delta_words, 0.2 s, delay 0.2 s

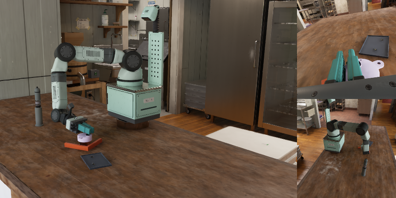R -274 517 1531, 79 16 -60, -60 -1 -80, 11. Camera 597, 0 23 97, 100 -1 0

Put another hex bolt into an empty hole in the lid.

R left 1 up 4 tipaway 0
